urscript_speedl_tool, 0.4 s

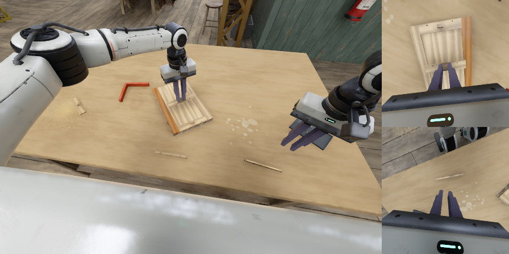R 310 387 191, -1 100 0, -79 -1 61, 17. L -47 456 461, 1 100 0, -90 0 -44, 17. Base. Camera 520, 0 84 55, 100 0 0

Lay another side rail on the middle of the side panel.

speedl(in_tool([0.000, -0.002, 0.000, 0.00, 0.00, 0.00]), a=5) # right
rq_move(221) # right
speedl(in_tool([0.001, -0.001, 0.003, 0.00, 0.00, 0.00]), a=5) # left
rq_move(255) # left
set_base([0.000, 0.000, 0.000])
